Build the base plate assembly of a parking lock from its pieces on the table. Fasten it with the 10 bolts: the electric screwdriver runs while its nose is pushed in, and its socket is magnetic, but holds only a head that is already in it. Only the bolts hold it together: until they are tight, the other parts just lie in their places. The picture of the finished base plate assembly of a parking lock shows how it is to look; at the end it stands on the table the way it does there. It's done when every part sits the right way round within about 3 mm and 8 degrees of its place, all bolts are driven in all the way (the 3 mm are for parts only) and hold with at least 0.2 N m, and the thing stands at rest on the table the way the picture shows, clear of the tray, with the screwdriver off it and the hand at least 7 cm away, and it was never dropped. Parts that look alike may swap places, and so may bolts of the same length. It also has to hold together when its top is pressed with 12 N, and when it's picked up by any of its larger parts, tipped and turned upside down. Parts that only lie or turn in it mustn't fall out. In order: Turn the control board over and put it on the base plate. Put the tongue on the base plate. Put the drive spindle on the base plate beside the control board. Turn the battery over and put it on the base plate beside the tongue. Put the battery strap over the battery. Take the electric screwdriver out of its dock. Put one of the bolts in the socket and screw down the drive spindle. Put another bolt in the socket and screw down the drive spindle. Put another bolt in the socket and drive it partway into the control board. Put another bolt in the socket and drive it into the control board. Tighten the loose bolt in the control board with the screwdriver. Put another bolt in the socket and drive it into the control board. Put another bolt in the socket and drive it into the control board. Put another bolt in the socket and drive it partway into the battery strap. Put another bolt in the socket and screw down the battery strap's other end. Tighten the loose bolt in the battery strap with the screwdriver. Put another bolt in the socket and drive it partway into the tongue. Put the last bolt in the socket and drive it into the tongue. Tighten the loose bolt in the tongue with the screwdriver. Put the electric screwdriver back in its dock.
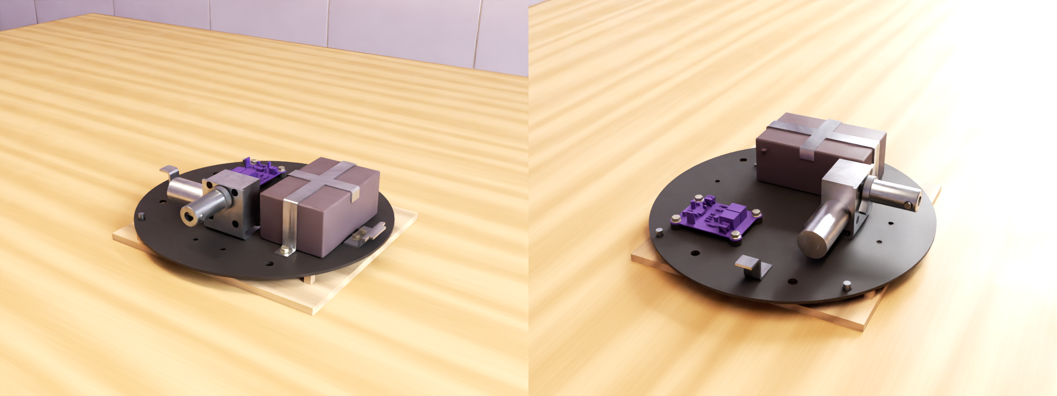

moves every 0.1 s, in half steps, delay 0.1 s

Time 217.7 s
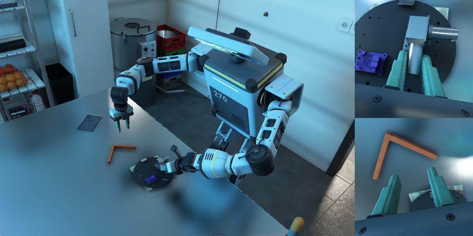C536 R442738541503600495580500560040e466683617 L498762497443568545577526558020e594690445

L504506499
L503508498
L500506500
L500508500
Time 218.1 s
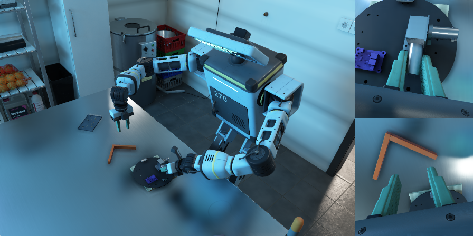C536 R442738541503600495580500560040e466683617 L499763496443568545577526558020e594691445

L501508502e494500502
L503508500
L502506499
L502506499
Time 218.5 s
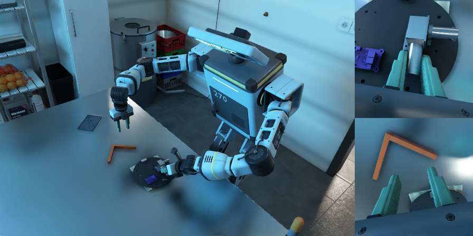C536 R442738541503600495580500560040e466683617 L499765496443568545577526558020e593691446

L500504500
L503504500
hold
hold
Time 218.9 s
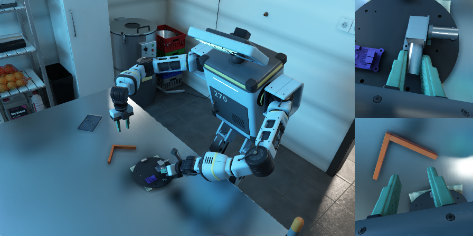C536 R442738541503600495580501560040e466683617 L499766496442568545577526559020e594692446

hold
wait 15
L503504500499500498515
L503504500499500498508
hold
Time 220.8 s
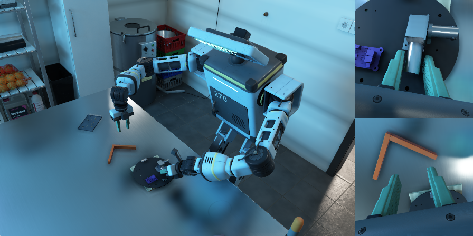C536 R442738541503600495580500560040e466683617 L499766496442568545576526559028e594692446

L502504503499502498500
L499502498
L502498496
L505490494
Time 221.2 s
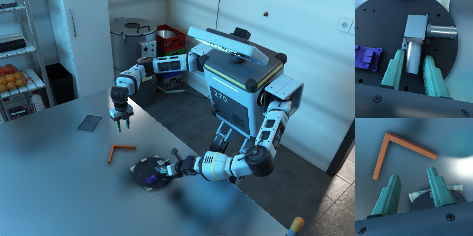C536 R442738541503600495580500560040e466683617 L499766497443568545577526558028e593692446

L512474489
L516458488
L521444484
L522440483
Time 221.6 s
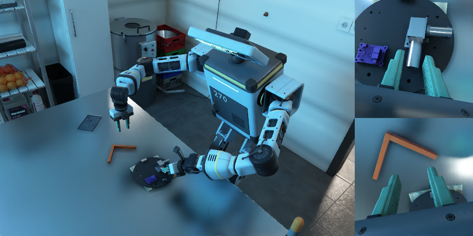C536 R442738541503600495580501560040e466683617 L502760494443568545577526558028e596688443

L518450487
L511466492
L506484495
hold
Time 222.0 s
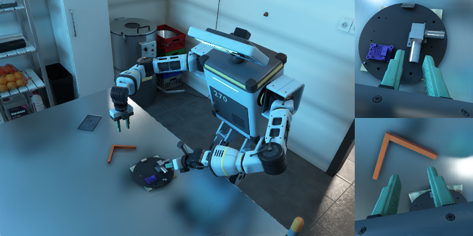C536 R442738541503600495580501560040e466683617 L505750491443569545577526558028e602682440

hold
hold
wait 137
L505502494496504501500
L511502482491508502540
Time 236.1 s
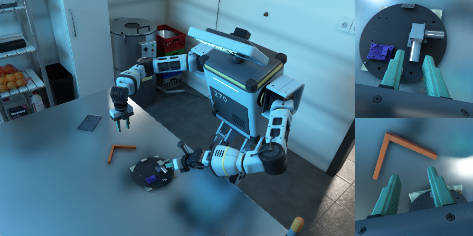C536 R442738541503600495580500560040e466683617 L505750491443569545577526558028e602682440

L521504464481516502540
L531504444474526502537
L543506427467536502500e534486489
L552508416460540503500
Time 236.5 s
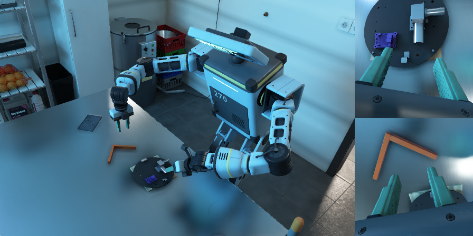C536 R442738541503600495580501560040e466683617 L511751482448574542584536540068e607681438

L551504409458544501500
L552504406460546500500
L551502404463548501500
L552504406463550498500e525484494
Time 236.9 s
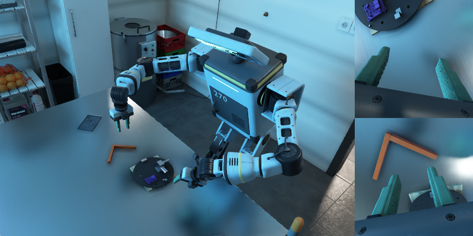C536 R442738541503600495580501560040e466683617 L521752464458584534590543504069e615678436

L551502409465552497500
L550500410466552495500
L551500409468552494500e513486498
L553506410470554493500
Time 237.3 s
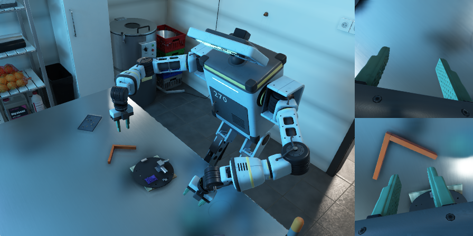C536 R442738541503600495580501560040e466683617 L532752444471592525583537460069e621675435

L553506410473554490500
L551506409474554489500
L550506407476554488500e494492502
L550506410479556486500
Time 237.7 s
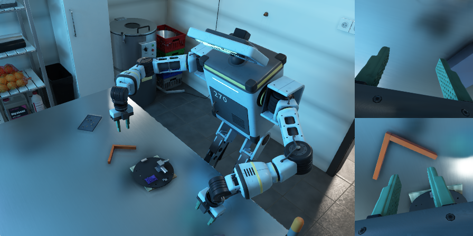C536 R442738541503600495580500560040e466683617 L545754422486598513557518420069e622674435

L546502418482552486500
L543504430485544486500
L530498447488532491500
L519500468492522493500
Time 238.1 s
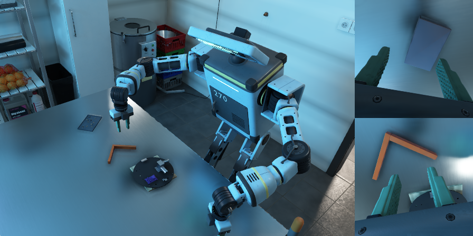C536 R442738541503600495580500560040e466683617 L554754405498600503526504403069e621674435

L508502484495512496500
hold
L500500500
hold
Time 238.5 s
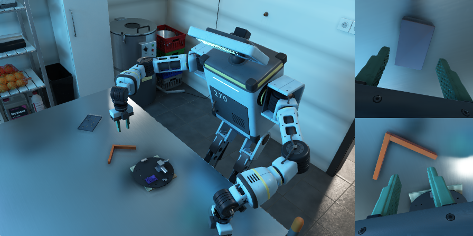C536 R442738541503600495580500560040e466682617 L556754402501600501518500402069e620674435

hold
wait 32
L500502500
L498514501
L497528502
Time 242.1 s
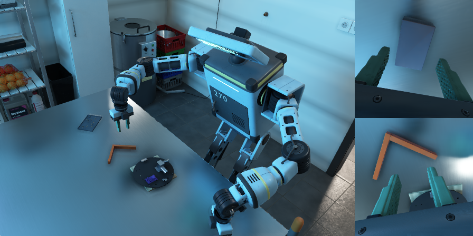C536 R442738541503600495580501560040e466682617 L556755402500600500519500402069e620674435

L500544503e488514501
L500554503
L500548500
L499536498
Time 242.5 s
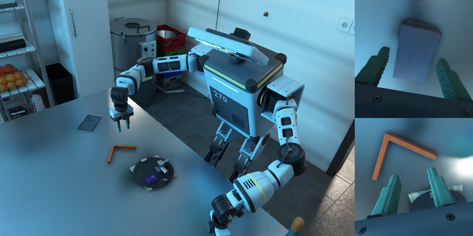C536 R442738541503600495580500560040e466683617 L555764402501600501519500402069e618677435

L498526501
L498516501
hold
L502502499
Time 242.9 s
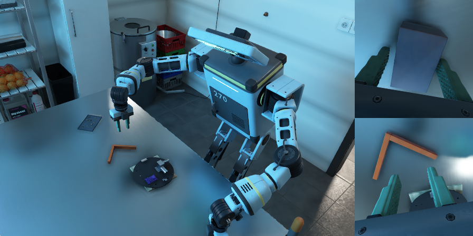C536 R442738541503600495580501560040e466683617 L555769402500600501519500402069e616681436

L502500499501500502460
L500500500501500502460
L500500500500500500460
L498500501500500500490
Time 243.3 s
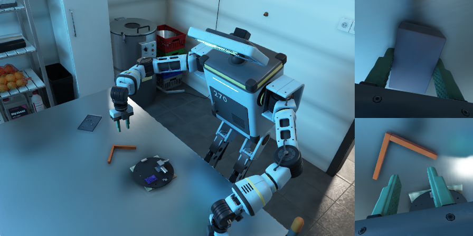C536 R442738541503600495580500560040e466683617 L555769402500600501519501402054e616681436

L500500500500500500490
L500500500500500500490
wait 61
L500496500
L500490500
L500474500
L501456502
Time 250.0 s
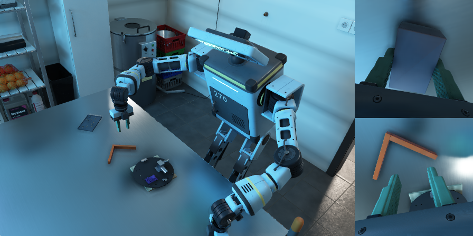C536 R442738541503600495580500560040e466683617 L555769402500600501519501402053e616681436

L498440507501502502500
L491432514504508505500e518464494
L480434530508518511500
L472438549515530516500
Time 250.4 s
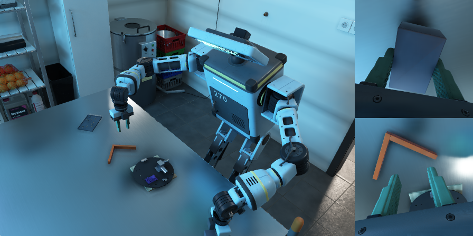C536 R442738541503600495580501560040e466683617 L555759403499600501517501402053e620675435

L463448571521542524500
L458454587522550533500
L455460594521554537500e524502499
L453460593520554540500
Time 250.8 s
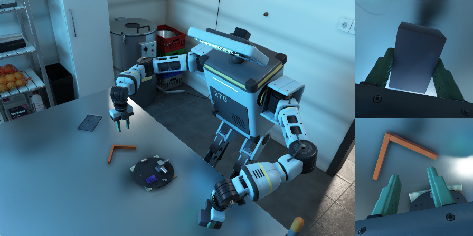C536 R442738541503600495580500560040e466683617 L547745418483597518485515402053e626672434

L450460593518552544500
R500500500 L451460592516550548500
R511496494496502495500 L454458592513548550500e511520502
R523490488492504489540 L453456593511544554500
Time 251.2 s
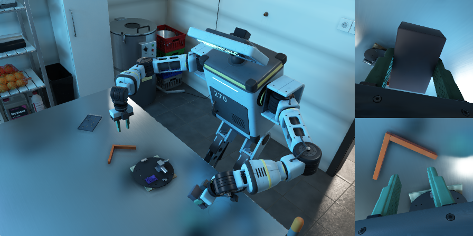C536 R442738541503600495580500560040e466683617 L537736438465585540444515419053e630675435

R542480476484506479540 L453456593508542557500
R559468463478508471540 L455458594505540559500e501532504
R578460454474512462540 L454458592504536562500
R586454448469514456530 L455456589503532563500
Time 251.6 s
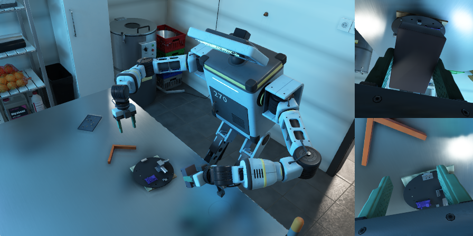C536 R451734536517597483582495556073e466684618 L527727458450564558419490442053e631681435

R589452445467512452500e506520508 L455456589501528564500e488548511
R589452445468512451500 L457456590501524567500
R589448445470512450500 L457456590499520568500
R589446445471510449500 L460458590496514568500e474570525
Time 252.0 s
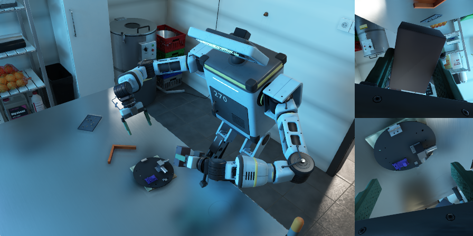C536 R467725526541583462584482552103e467689620 L519719476441540570421456458053e628691438

R589442448471508449500 L461458582497510565500
R587444449473508450500 L466462571498508557500
R578450451475506454500e516542488 L474472552499504541500
R565458456479504458500 L484482532498502527500
